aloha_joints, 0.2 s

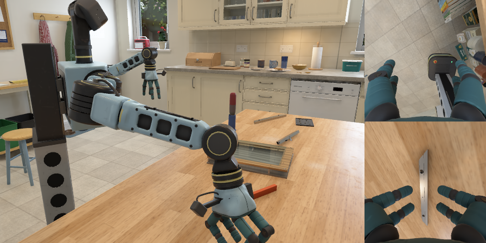R joints 76 115 -92 73 -93 65 45, 190 -794 86, 4 -32 -95, -9 94 -32, 40, tips 19 -28 113, 19 28 112, -19 28 113, -19 -28 113. L joints 69 60 -49 114 89 -115 140, 423 270 199, 0 0 -100, 0 -100 0, 112, tips 19 66 131, 19 -66 131, -19 -66 131, -19 66 131. Torso joints 604. Base. Camera -118 -1143 485, 44 85 -28, 89 -46 -1
[1.199, 1.050, -0.850, 1.983, 1.557, -2.003, 2.435, 1.00, 0.019, 0.066, 0.131, 0.019, -0.066, 0.131, -0.019, -0.066, 0.131, -0.019, 0.066, 0.131, 1.333, 2.007, -1.601, 1.268, -1.631, 1.126, 0.788, 0.36, 0.019, -0.028, 0.113, 0.019, 0.028, 0.112, -0.019, 0.028, 0.113, -0.019, -0.028, 0.113, 0.604, 0.000, 0.000, 0.000]

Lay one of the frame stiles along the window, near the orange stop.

[1.199, 1.050, -0.850, 1.983, 1.556, -2.003, 2.435, 1.00, 0.019, 0.066, 0.131, 0.019, -0.066, 0.131, -0.019, -0.066, 0.131, -0.019, 0.066, 0.131, 1.334, 1.996, -1.606, 1.255, -1.629, 1.121, 0.787, 0.33, 0.019, -0.026, 0.110, 0.019, 0.026, 0.109, -0.019, 0.026, 0.110, -0.019, -0.026, 0.110, 0.604, 0.000, 0.000, 0.000]
